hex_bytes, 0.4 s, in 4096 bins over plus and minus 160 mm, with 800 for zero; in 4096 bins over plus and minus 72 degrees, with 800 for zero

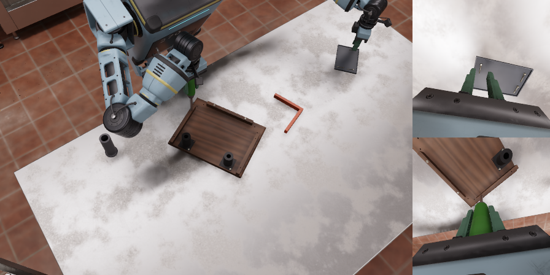R -47 1019 766, 1 100 -1, -81 0 -58, 33. L 671 1160 1111, 0 100 0, -28 0 -96, 26. Base. Camera 1961, 1 88 48, 100 -1 0

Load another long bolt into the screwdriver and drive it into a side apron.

8038027C7800800800FFF8097FA809800800800DAB800800800
